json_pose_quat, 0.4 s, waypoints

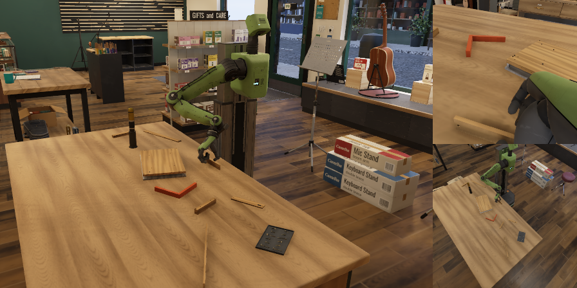R 344 -435 15, 45 3 -89, 7 -100 0, 25, tips 16 19 107, 16 75 107, 6 44 74, -10 40 66. Base. Camera 1857 -1284 750, -81 47 -34, 50 87 1
{"arm": {"position": [0.344, -0.435, 0.015], "rotation": [0.008, -0.972, -0.034, -0.233], "gripper": 0.025, "thumb": [0.016, 0.019, 0.107], "index": [0.016, 0.075, 0.107], "middle": [0.006, 0.044, 0.074], "ring": [-0.010, 0.040, 0.066]}, "base": [0.000, 0.000, 0.000]}

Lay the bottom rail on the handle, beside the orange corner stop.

{"arm": {"position": [0.344, -0.441, 0.006], "rotation": [0.010, -0.972, -0.033, -0.231], "thumb": [0.016, 0.020, 0.107]}}
